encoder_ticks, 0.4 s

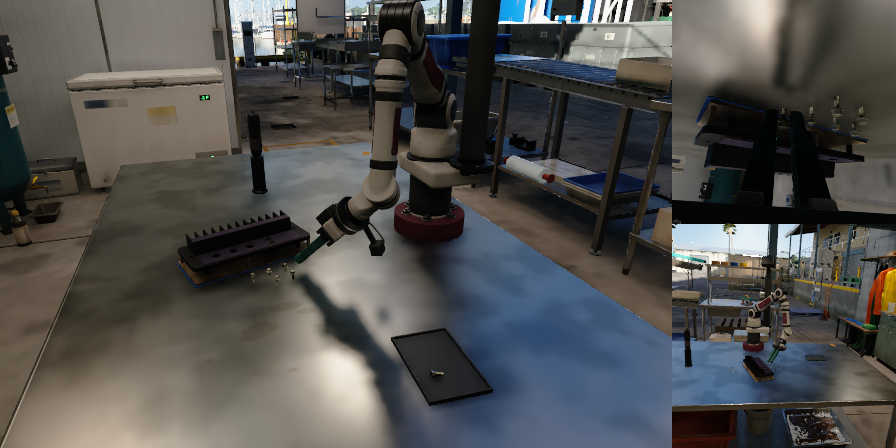R joints -46 47 123 -94 54 152, 341 105 31, 50 -51 -70, 70 71 -1, 11. Camera 518 965 480, -25 -88 -40, -96 29 -2
1522,2585,3450,981,2665,3775,11

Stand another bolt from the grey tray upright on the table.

1520,2611,3441,963,2672,3804,8
